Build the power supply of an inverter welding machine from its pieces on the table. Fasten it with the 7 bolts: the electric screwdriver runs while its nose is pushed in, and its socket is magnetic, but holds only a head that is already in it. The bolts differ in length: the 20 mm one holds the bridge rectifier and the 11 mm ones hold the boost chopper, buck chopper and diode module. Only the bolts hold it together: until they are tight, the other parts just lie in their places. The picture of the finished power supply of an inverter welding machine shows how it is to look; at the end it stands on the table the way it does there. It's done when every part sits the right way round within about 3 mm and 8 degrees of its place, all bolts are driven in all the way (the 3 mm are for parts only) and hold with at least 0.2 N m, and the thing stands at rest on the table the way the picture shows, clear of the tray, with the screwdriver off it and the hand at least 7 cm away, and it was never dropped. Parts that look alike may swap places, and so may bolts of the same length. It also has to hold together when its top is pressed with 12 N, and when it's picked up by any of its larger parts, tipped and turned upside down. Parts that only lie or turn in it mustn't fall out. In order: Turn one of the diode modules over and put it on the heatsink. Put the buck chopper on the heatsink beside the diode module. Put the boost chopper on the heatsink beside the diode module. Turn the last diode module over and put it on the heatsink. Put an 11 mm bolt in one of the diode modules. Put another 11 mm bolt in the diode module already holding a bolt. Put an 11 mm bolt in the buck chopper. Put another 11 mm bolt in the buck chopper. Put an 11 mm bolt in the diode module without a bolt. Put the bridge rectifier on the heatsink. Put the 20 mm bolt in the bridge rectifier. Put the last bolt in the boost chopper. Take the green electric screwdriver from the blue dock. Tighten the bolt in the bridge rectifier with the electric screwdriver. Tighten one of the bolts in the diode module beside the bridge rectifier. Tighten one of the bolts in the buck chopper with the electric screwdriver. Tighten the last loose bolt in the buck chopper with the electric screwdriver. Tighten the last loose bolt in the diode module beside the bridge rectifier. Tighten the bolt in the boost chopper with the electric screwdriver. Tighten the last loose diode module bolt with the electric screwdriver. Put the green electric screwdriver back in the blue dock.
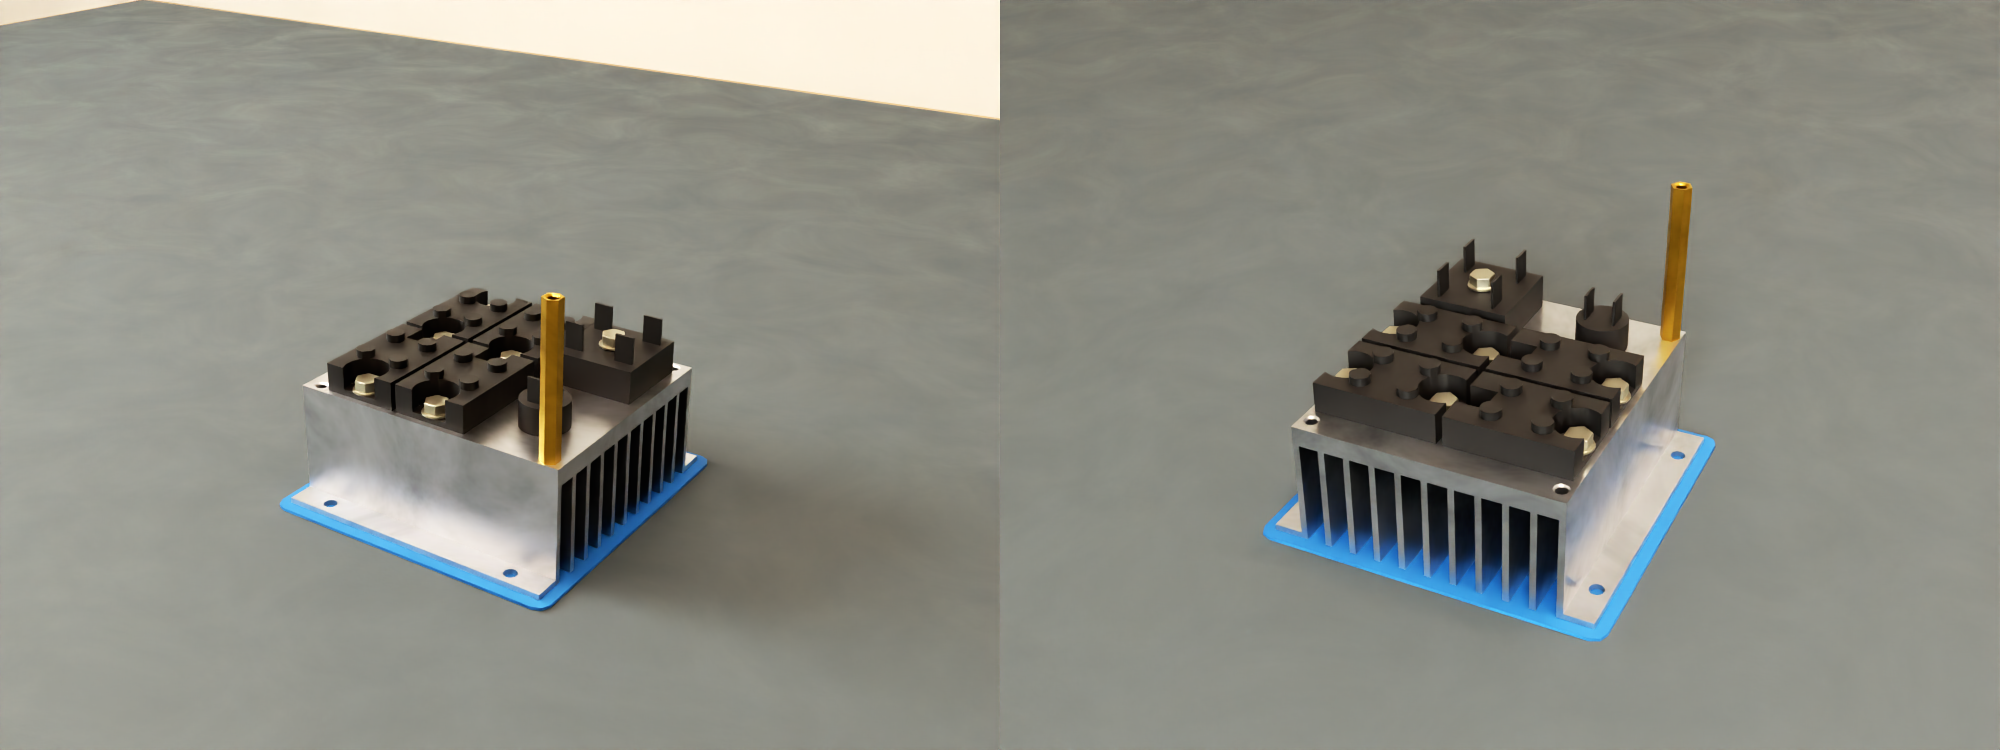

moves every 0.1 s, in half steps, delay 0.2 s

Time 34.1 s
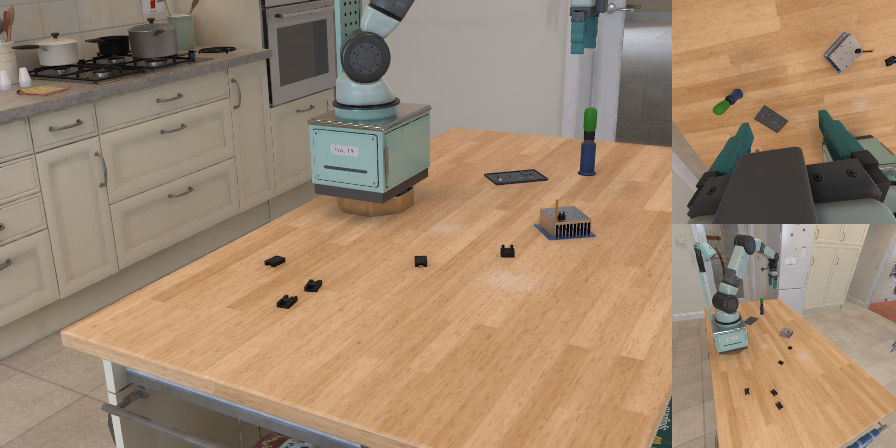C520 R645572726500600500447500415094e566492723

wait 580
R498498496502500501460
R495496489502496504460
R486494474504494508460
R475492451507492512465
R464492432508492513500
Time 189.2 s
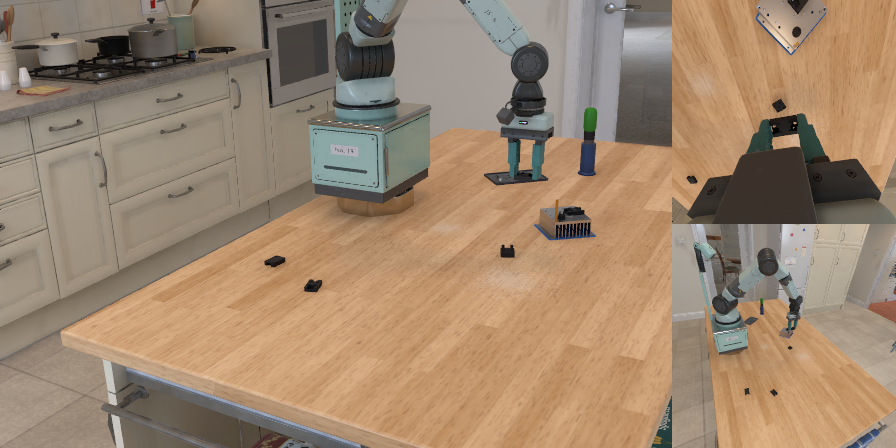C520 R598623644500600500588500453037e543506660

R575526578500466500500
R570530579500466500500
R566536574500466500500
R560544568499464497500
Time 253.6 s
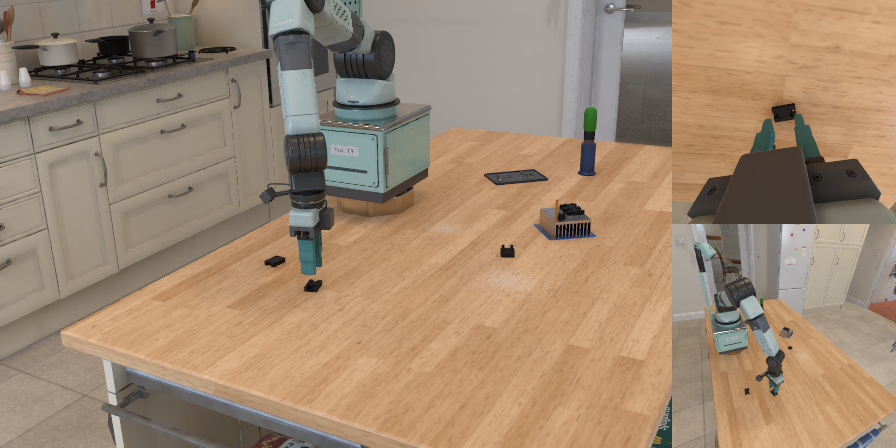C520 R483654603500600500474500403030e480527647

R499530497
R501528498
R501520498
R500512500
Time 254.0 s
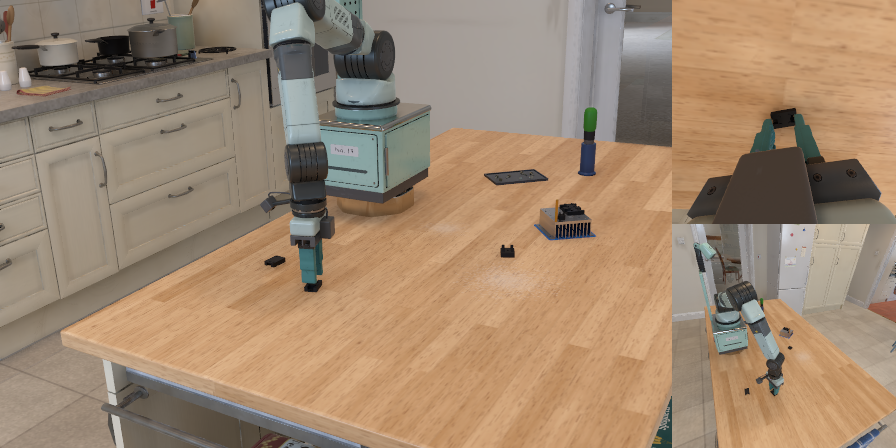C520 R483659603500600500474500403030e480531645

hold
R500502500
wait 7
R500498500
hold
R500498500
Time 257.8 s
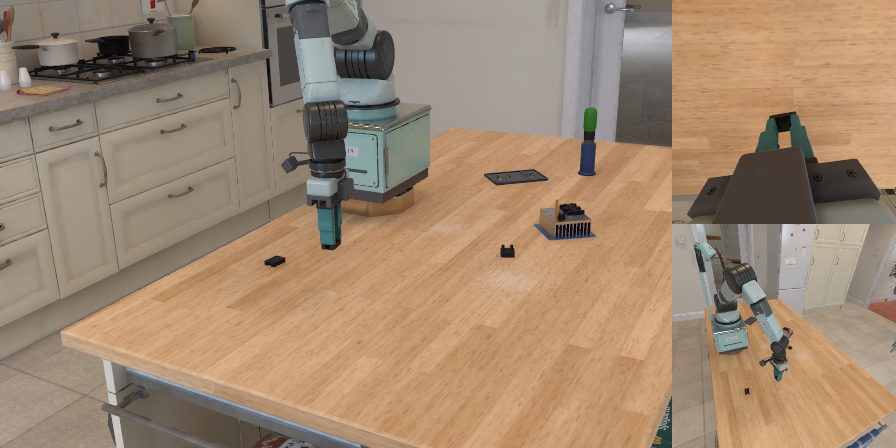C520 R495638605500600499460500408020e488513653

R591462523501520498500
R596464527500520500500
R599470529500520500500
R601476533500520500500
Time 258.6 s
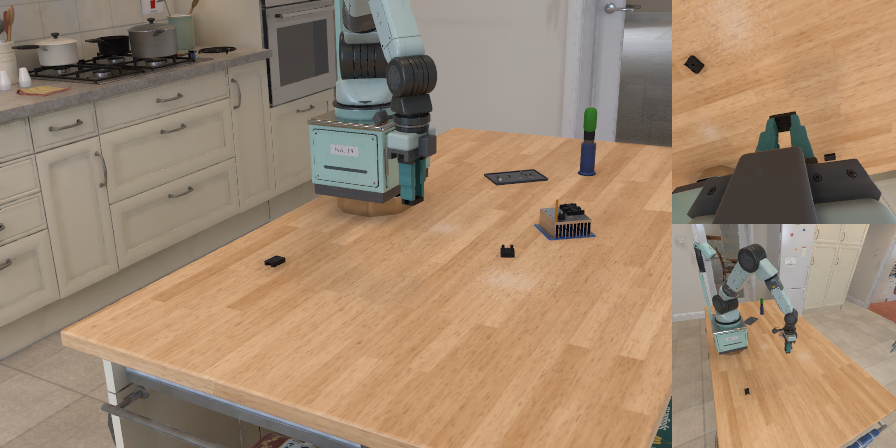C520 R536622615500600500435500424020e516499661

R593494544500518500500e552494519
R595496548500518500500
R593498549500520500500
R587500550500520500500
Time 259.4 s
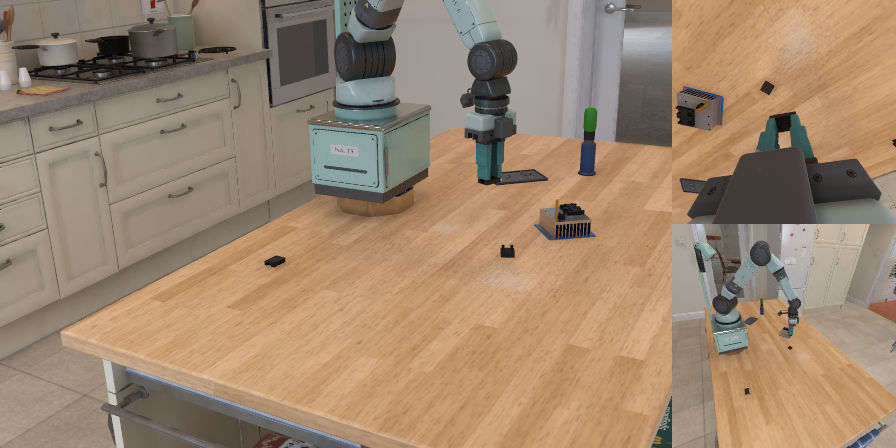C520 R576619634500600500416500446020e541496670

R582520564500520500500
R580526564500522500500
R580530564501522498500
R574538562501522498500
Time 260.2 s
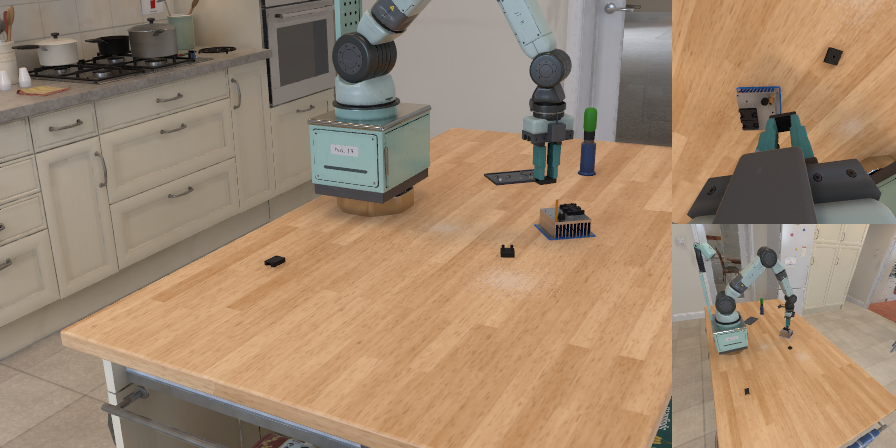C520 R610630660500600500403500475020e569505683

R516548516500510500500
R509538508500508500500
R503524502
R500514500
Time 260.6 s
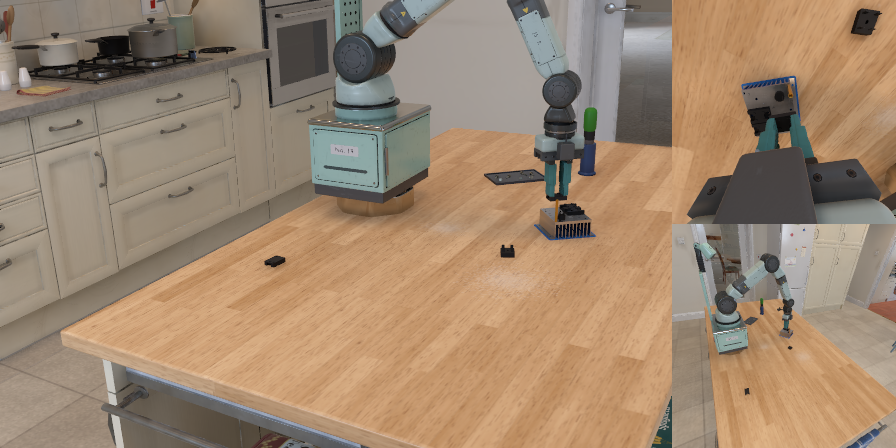C520 R618643667500600499401500488020e581515686

hold
hold
hold
hold
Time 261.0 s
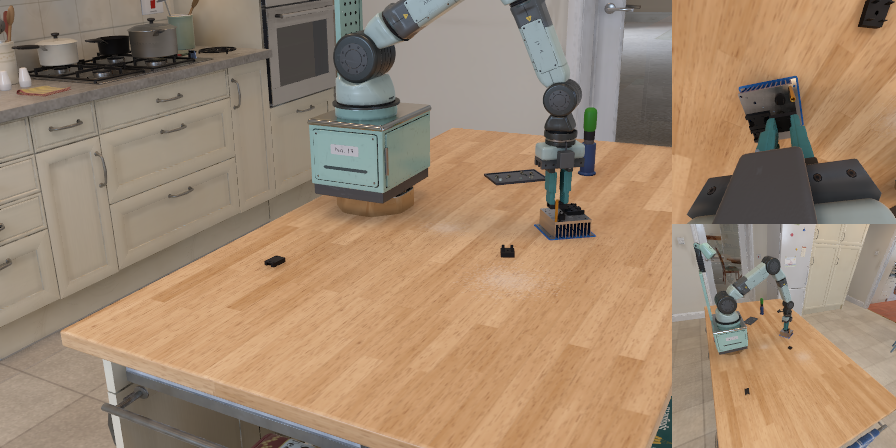C520 R618646667500600499401500489020e582516686

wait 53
R500502500
R500508500
R500512500
R502516501
R502516501
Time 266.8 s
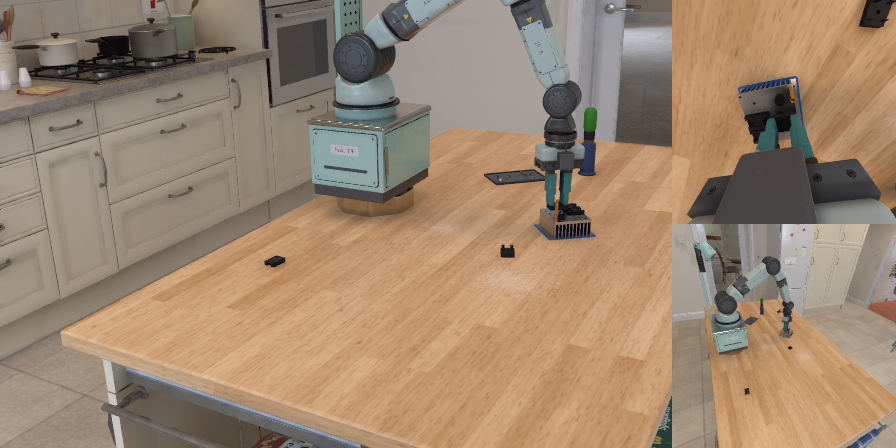C520 R618648667500600499401500489020e582517685

R500516500
R501512498
R501508498
R500504500
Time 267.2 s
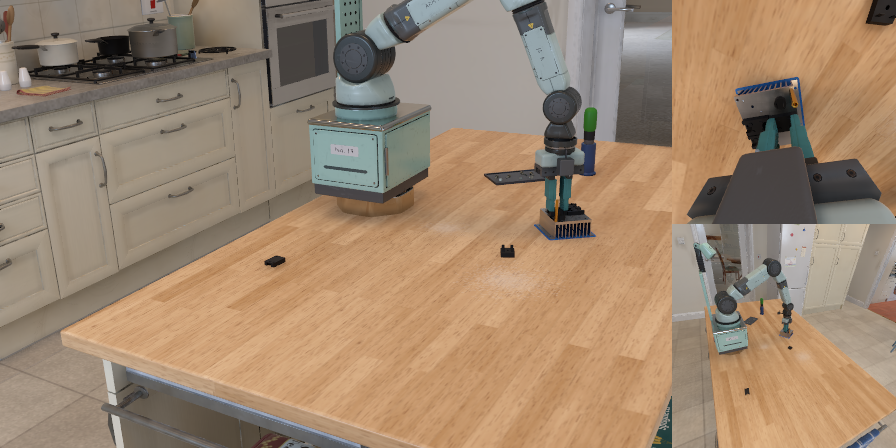C520 R618651667500600499401500489020e584520685

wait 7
R499502502
R499500502
hold
hold
hold
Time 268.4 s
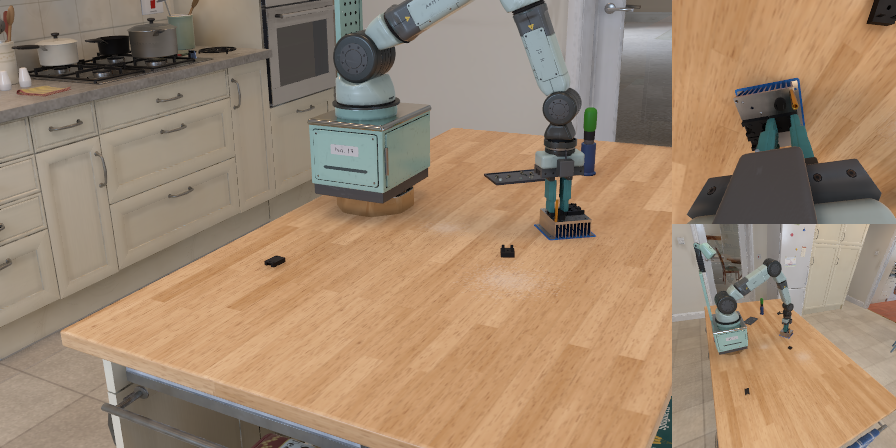C520 R618651667500600499401500489020e584520685

hold
hold
hold
hold
R500498500
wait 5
R500500500500500500515
R500500500500500500507
hold
hold
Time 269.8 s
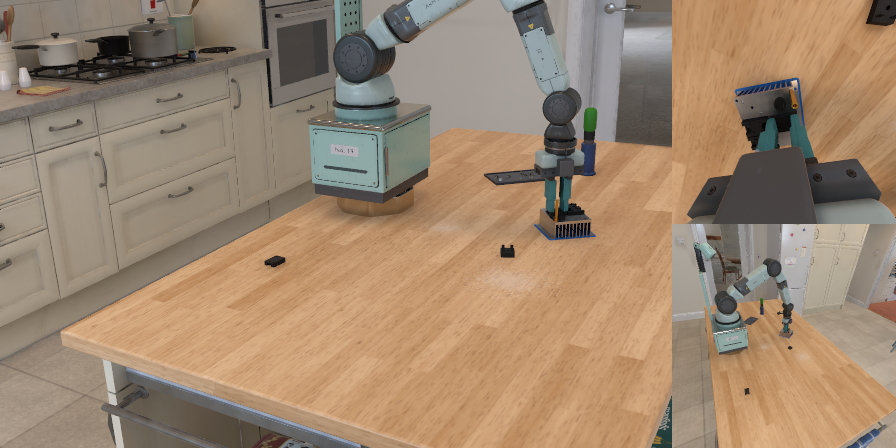C520 R618651667500600499401500489021e584520685

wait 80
R500494500
R498484499502500501500
R492464494504496501500e472476484
R485444487507492500525
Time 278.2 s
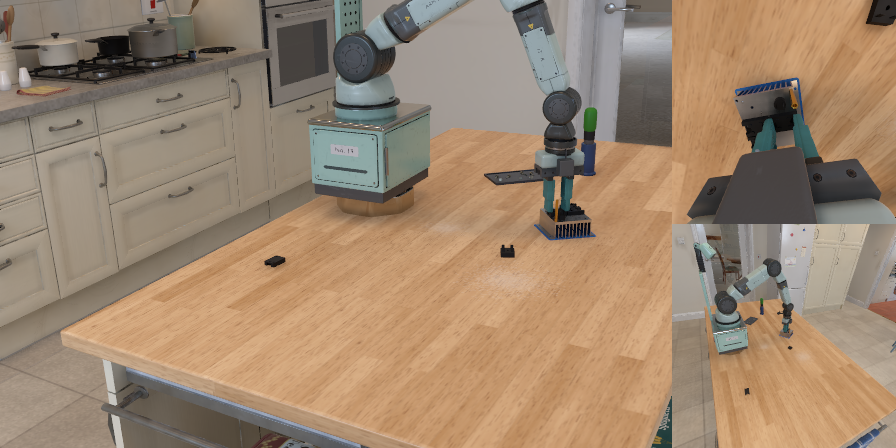C520 R618650667500600499401500489027e583519685

R465434474511490502500
R446432463512488503500
R431442455515486503500
R423454453515486503500
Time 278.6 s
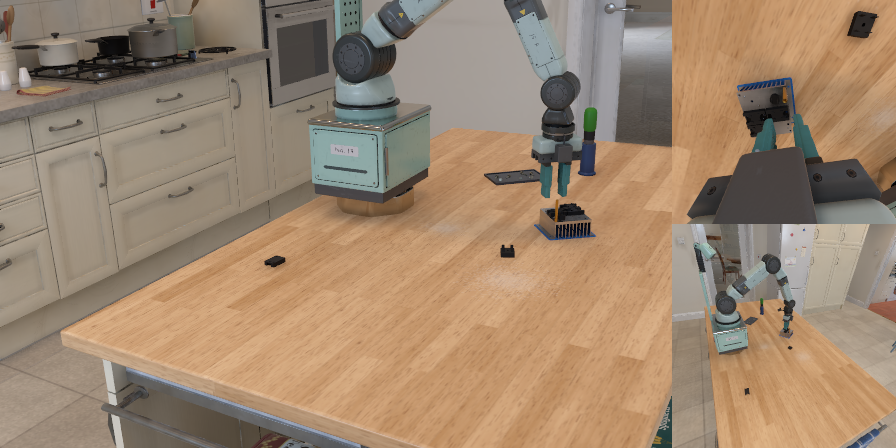C520 R612638663499600505401499483039e571509678

R413462450514486505500
R412470455514486505500
R411474453514486505500
R406478457513488506500
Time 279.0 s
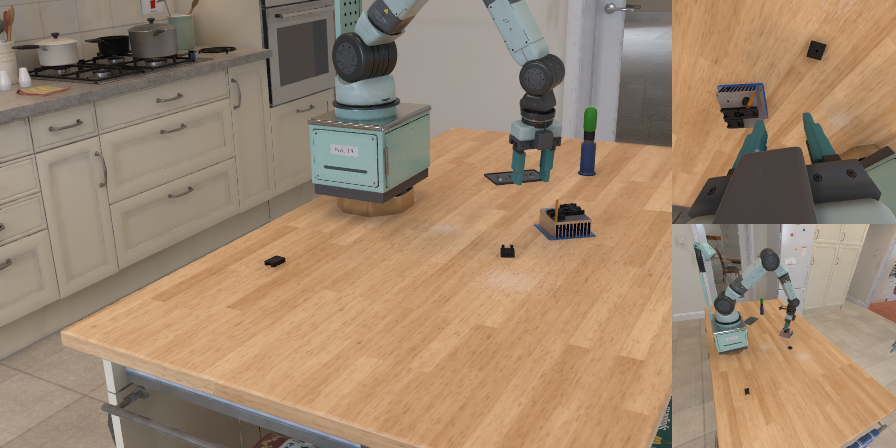C520 R597629655496599514403500474052e559505672

R405482459511488505500
R400486458511488505500
R402490459511488505500
R404492463511488505500e449502475
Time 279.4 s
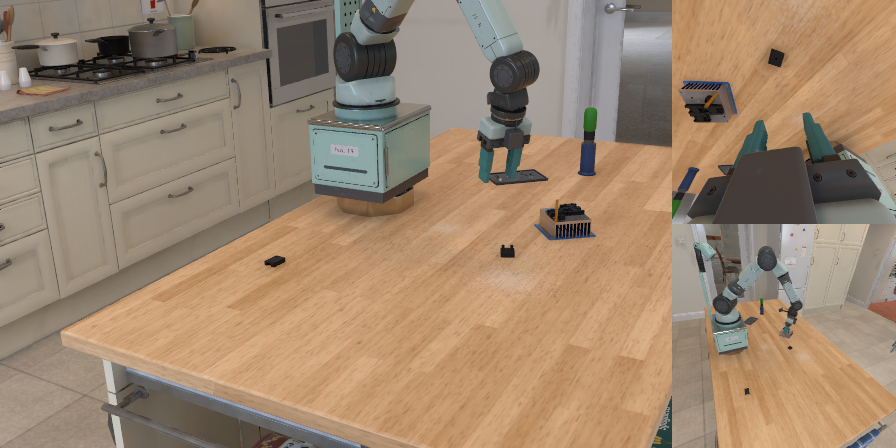C520 R575623645491597523407500464052e543502665

R401494468511488505500
R397496473510488507500
R397498473512488508500
R401500471512488508500
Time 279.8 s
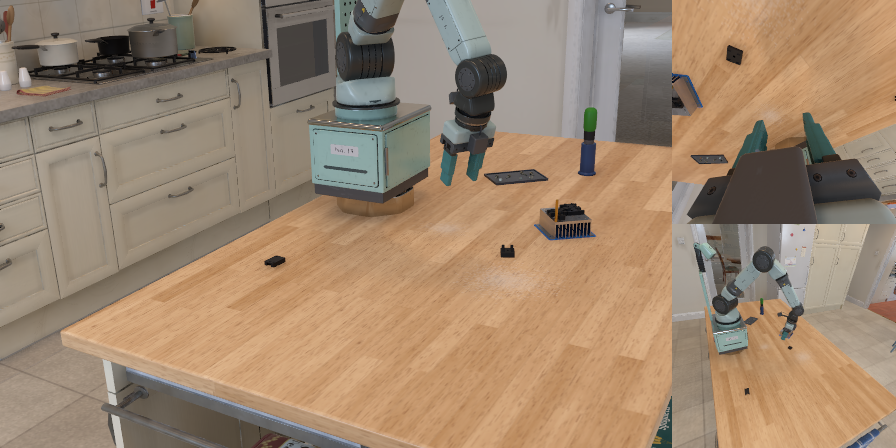C520 R556622638486595529410500456052e534502661

R398504476510488507500
R391508482510488507500
R393508487510488507500
R397508488509488508500
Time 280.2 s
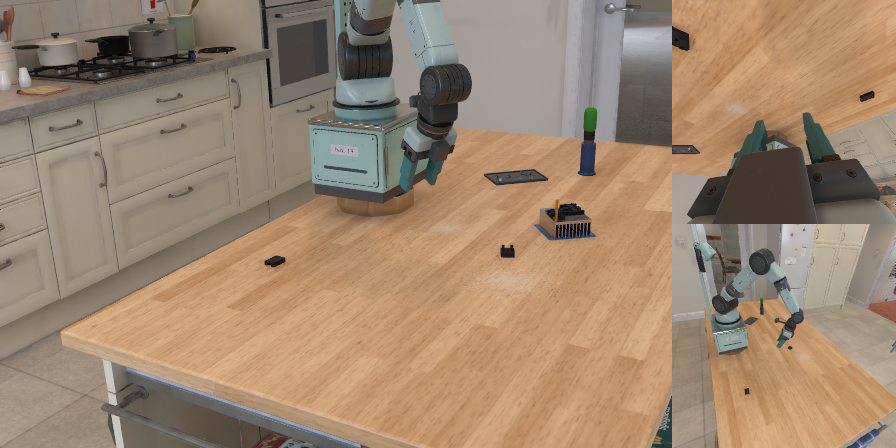C520 R531622633478591536415500447052e524504656

R396510489509488508500
R395514491510486510500e462518481
R397518498510486510500
R395522501509486508500
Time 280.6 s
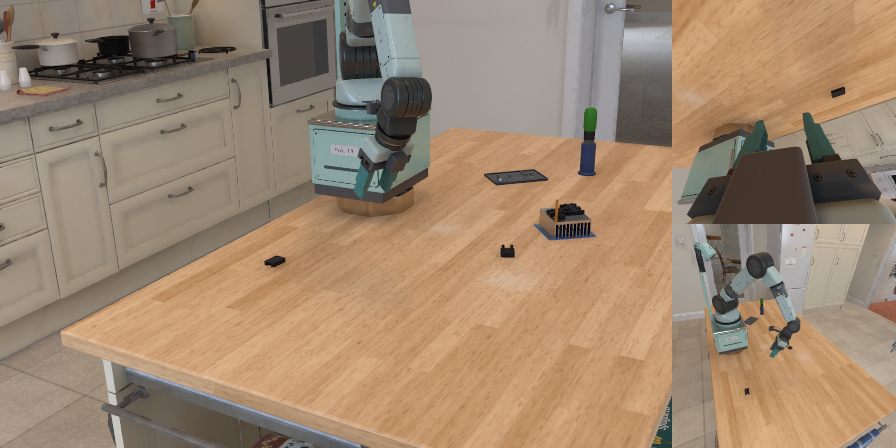C520 R508624631470586540420500440052e516507653

R398526503509486508500
R400532504510486510500
R403540507509486511500
R405546508509486511500
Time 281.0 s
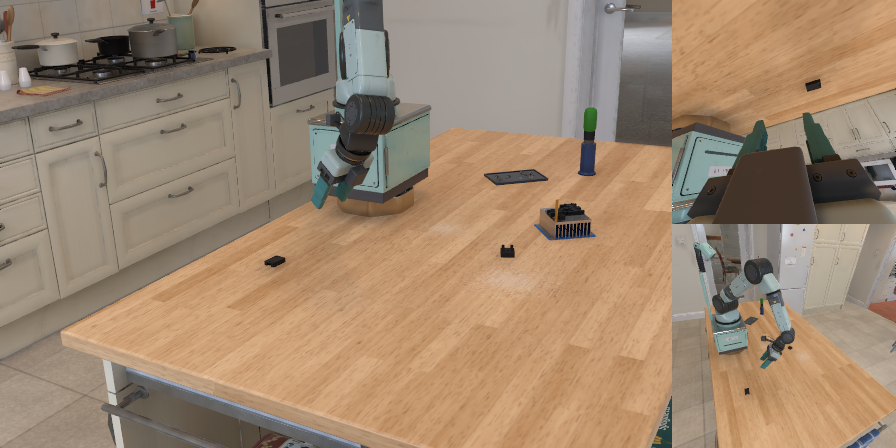C520 R486629631461581543426500432052e510513648

R420552511508486510500
R437558510508488510500
R458558508506490509500
R471556507504490508500
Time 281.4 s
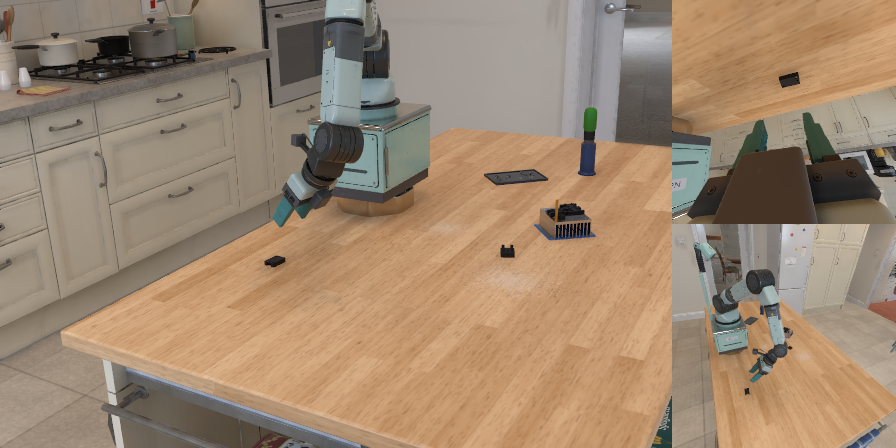C520 R469638633452576544433500426052e507521643

R486542503502492504500
R496528499501496503500
R498516499
hold
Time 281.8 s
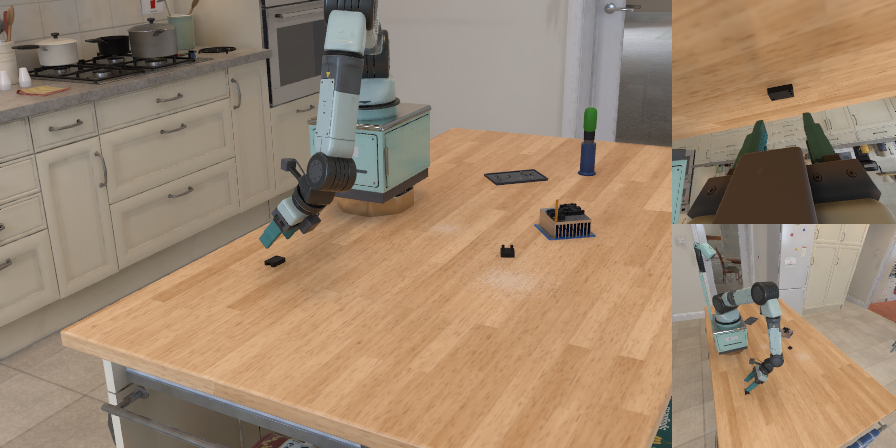C520 R462650635445571544438500421052e508533637

hold
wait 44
R500502500
R499506502
R499514502e492512497
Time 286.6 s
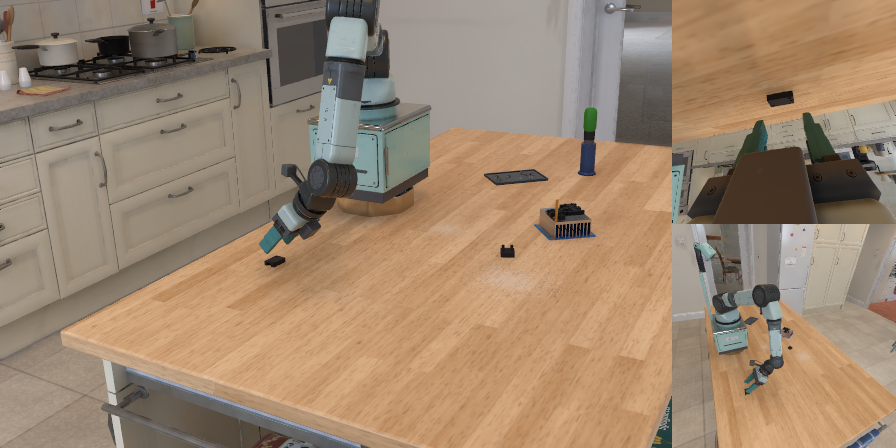C520 R462651635444571543438500421052e508534636

R500522500
R500528500501500498500
R500528500
R500522500
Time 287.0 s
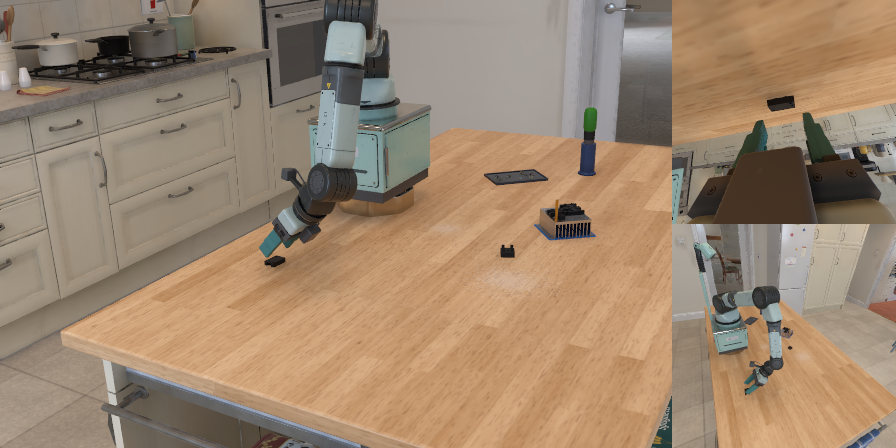C520 R462654635444571543438500421052e507536636

R500516500
R500510500
R500506500
R500504500
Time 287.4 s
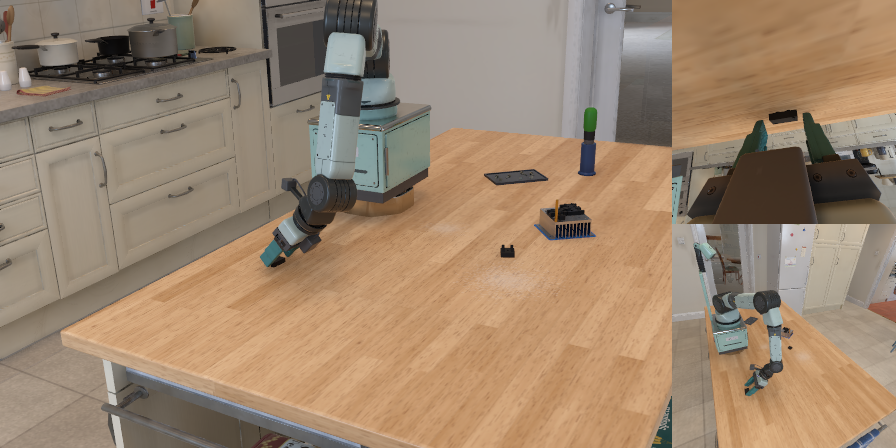C520 R462659635445571544438501421052e507541634

hold
hold
hold
hold
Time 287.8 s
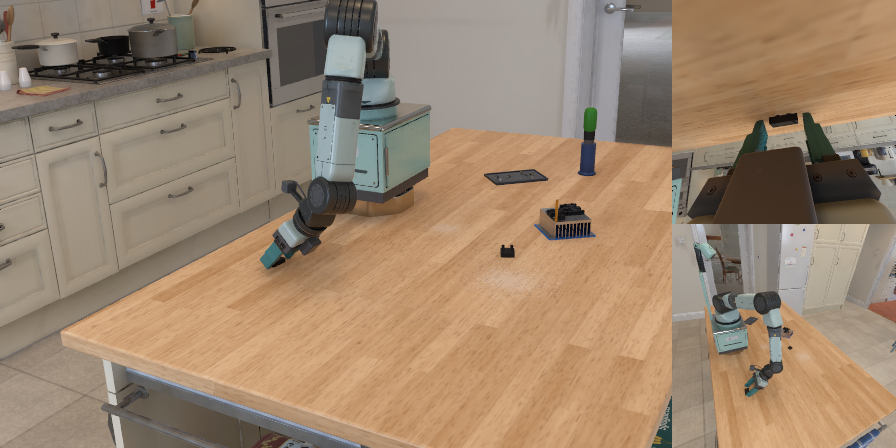C520 R462660635445571544438500421052e507542634

hold
hold
R500500500500500500460
R500500500500500500460
R500500500500500500460
R500500500500500500462
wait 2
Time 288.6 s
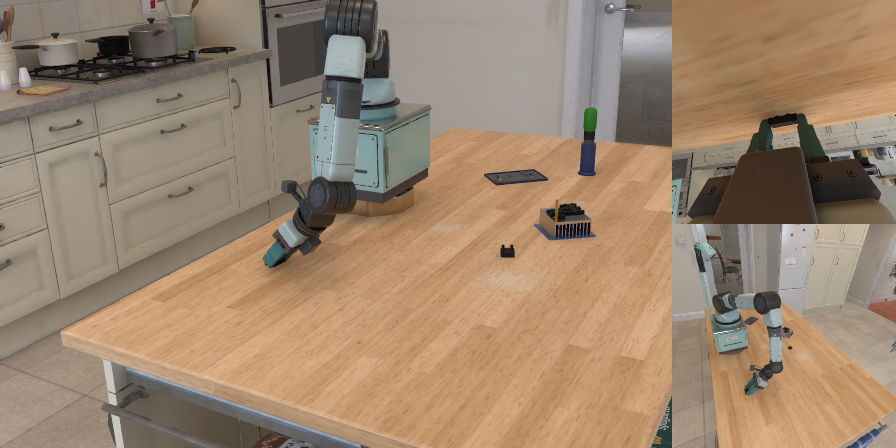C520 R462660635445571544438500421037e507542634

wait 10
R500498500
R500492500497500498500
R504486501493500493500
R517480500489500485500
R531476497483500476500
R542478495479500471500
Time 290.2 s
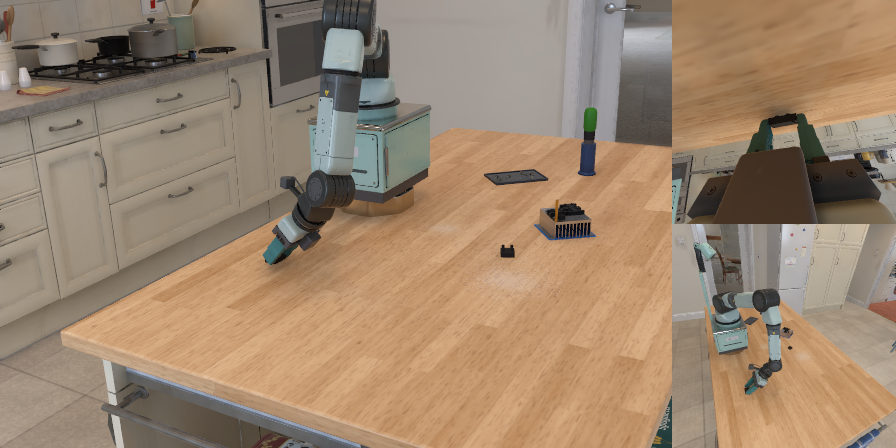C520 R463658635447575541438500421037e506539635

R549484495478500468500
R553488493478500468500
R554490491477500470500
R558492493477500470500
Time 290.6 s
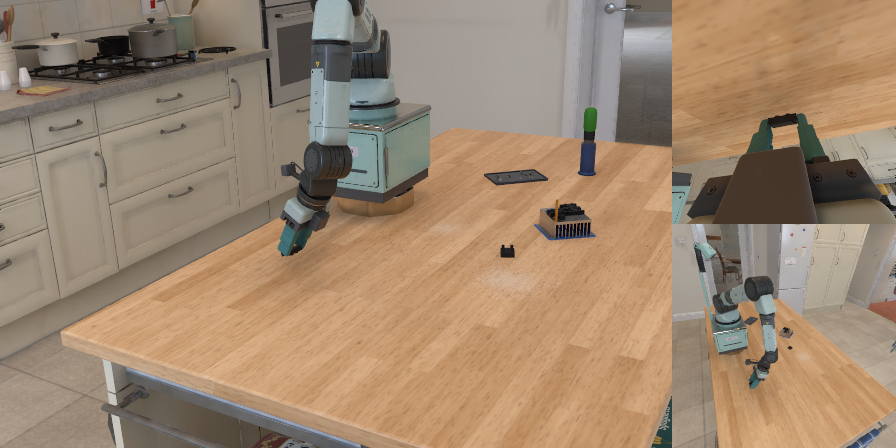C520 R474654633467591526439500421037e500523643

R562494494475500469500
R562496494478502468500
R562496494478500468500
R563498492477500470500
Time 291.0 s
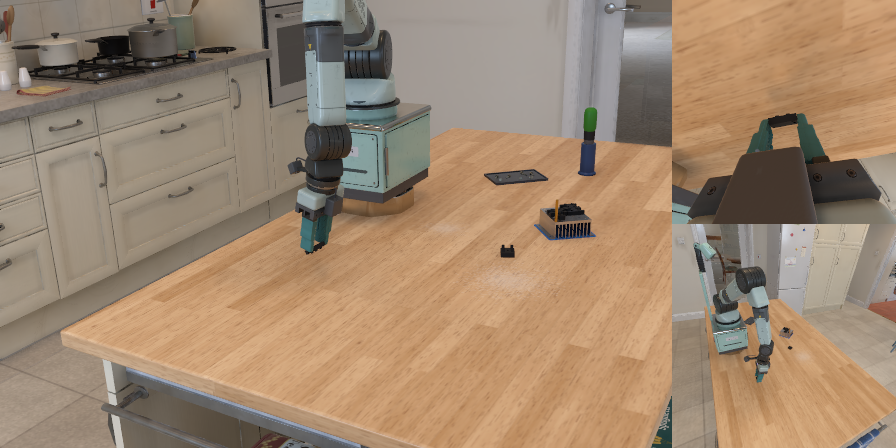C520 R485652632485598511439500421037e496517648

R563500492477500470500
R562502494478500468500
R564502495477500467500
R563504492477500470500
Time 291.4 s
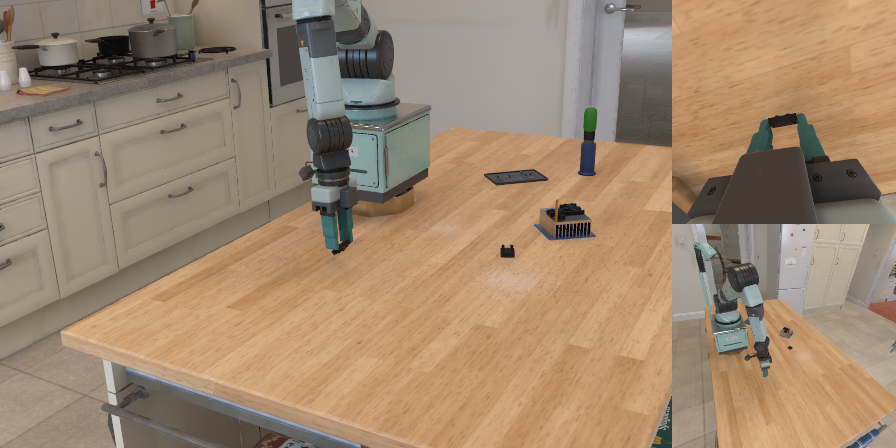C520 R500652630510599492439500421037e487515652

R563508492477500470500
R562512494477500470500
R558512493475500469500e470546484
R552514494477500470500
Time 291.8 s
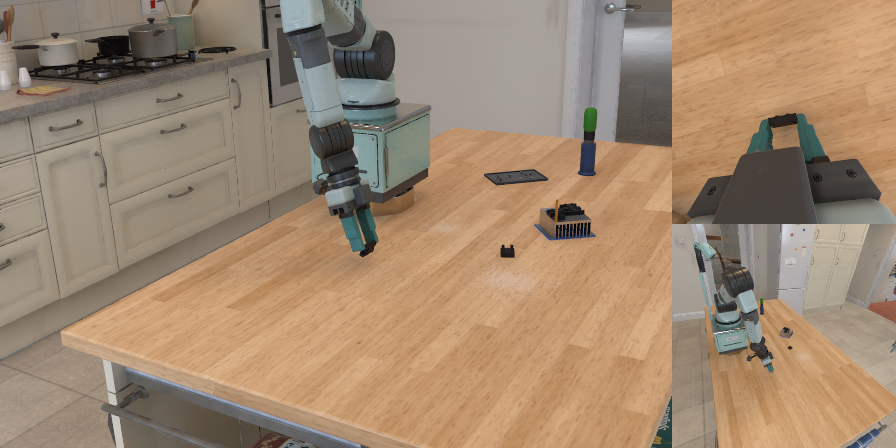C520 R514654628531592475439500421037e481520651

R549518495478500468500
R539522495479500471500
R528522498481500475500
R514516497489500485500
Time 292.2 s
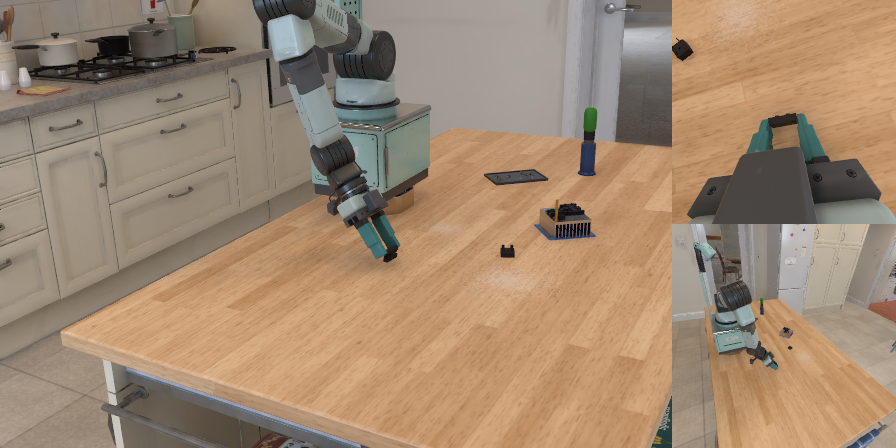C520 R524657627550577461439500421037e472533648

R506512499494502491500
hold
R499504502
hold
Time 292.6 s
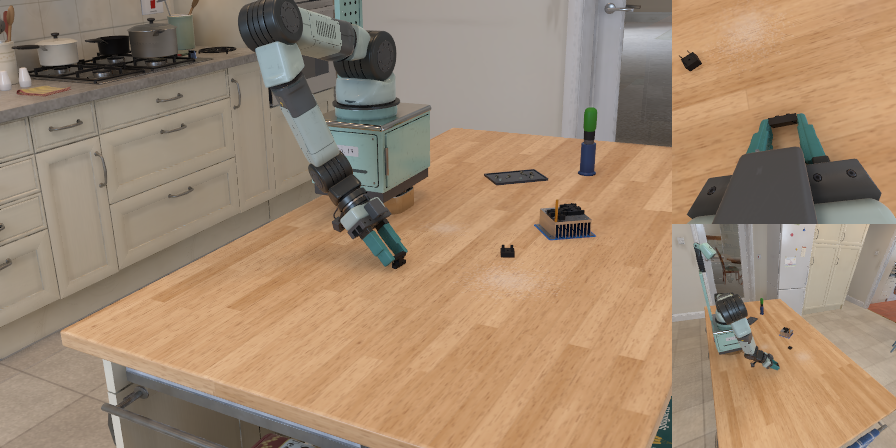C520 R526660627556571456438500422037e467541648

hold
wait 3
R500502500500498500515
hold
hold
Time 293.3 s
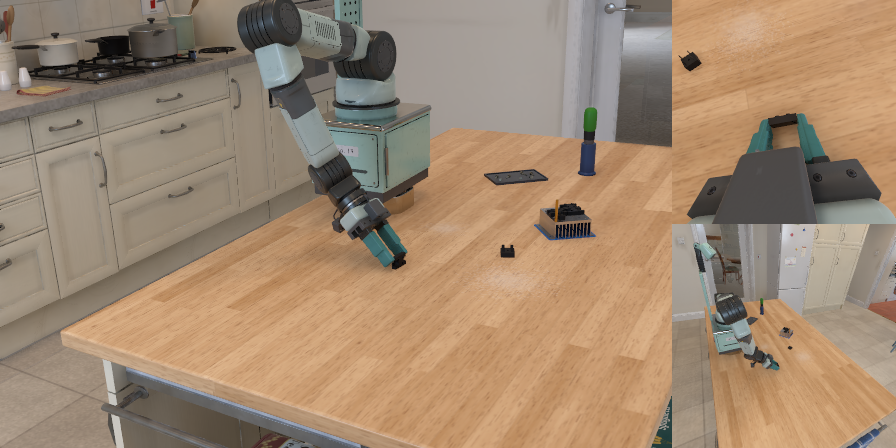C520 R526660627556570456438500421037e467541648

hold
hold
hold
hold
hold
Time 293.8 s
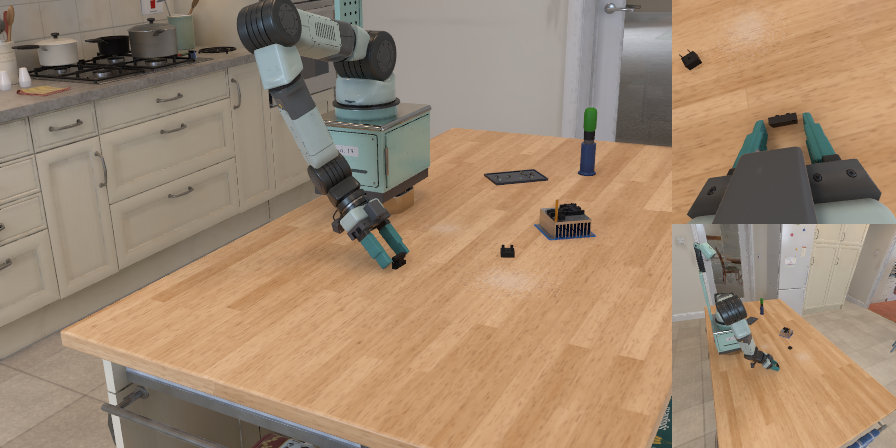C520 R526660627556571457439500421052e467542648

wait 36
R500498500504500505500
R500498500508500513500
R500496500515500520500
R500494500521500526500
R501494498521500529500
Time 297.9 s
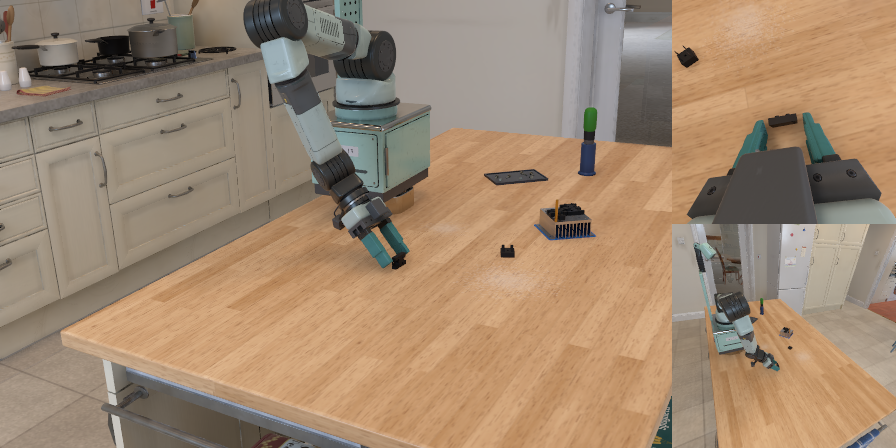C520 R526660627550577461439500421052e474536646

R502496497521500529500
R502496497521500529500
R504496498521500529500
R504498498523500530500
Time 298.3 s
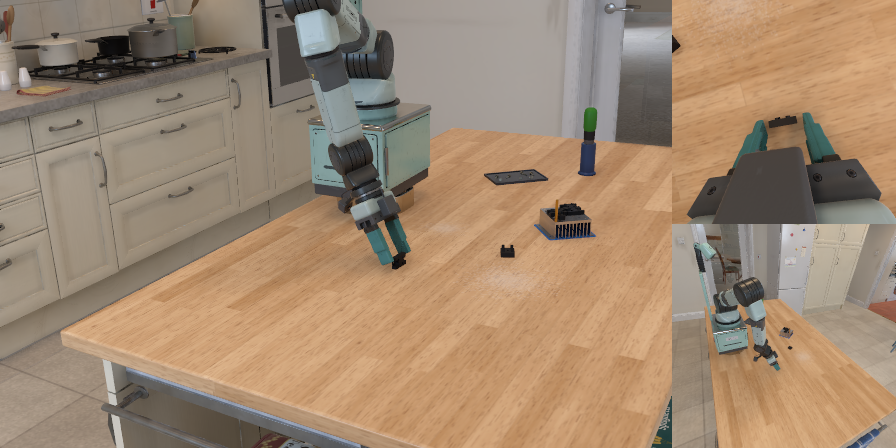C520 R526659626535590473439500421052e488527644

R504498498521500529500
R502498497521500529500
R501498498521500529500
R504498498523498530500
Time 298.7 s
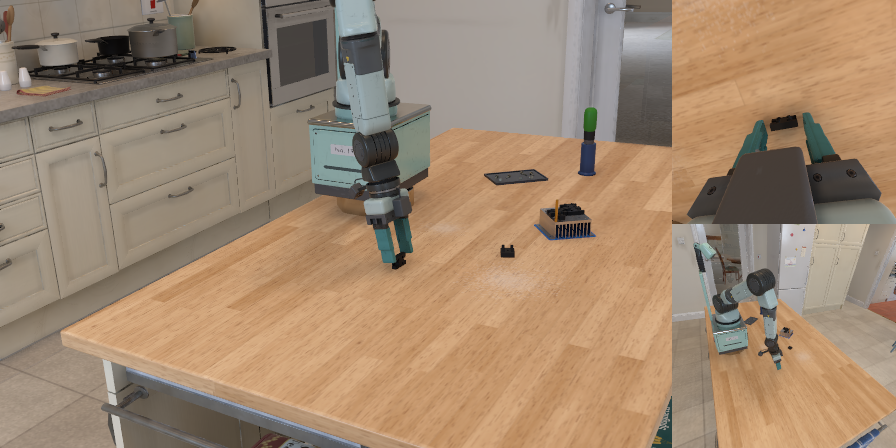C520 R527658626512599491439500421052e512520643

R504500498521498529500
R503502499521500529500
R500502500520500531500
R503502499520500531500
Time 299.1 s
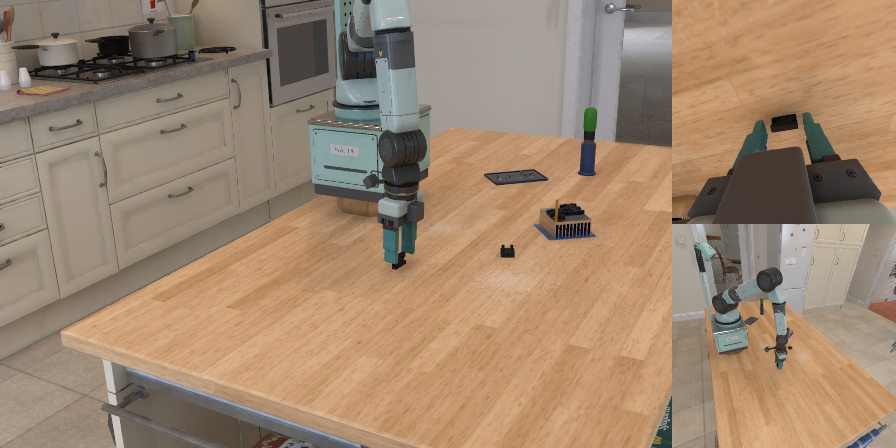C520 R527658625491599507439500421052e527521643

R503502499521500529500
R501504498523500530500
R504504498523498530500
R502504497521498529500
